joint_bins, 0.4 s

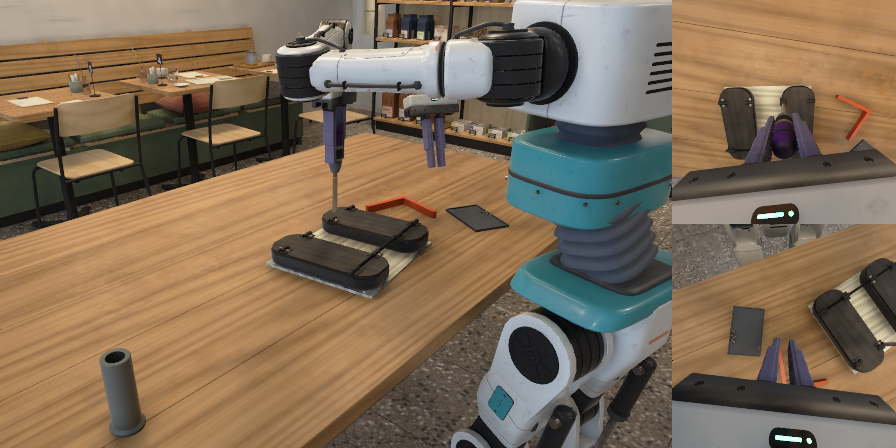R joints 77 12 -78 57 95 -102 63, 486 -63 152, -37 13 -92, 30 95 1, 15. L joints 84 38 -80 85 85 -96 -102, 526 214 204, 1 0 -100, 52 -86 0, 32. Torso joints 391. Base. Camera -483 880 565, 76 -51 -40, -55 -83 0

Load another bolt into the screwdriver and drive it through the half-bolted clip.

124 172 117 211 92 144 80 31 128 128 128 128 128 128 128 0 128 128 128 128
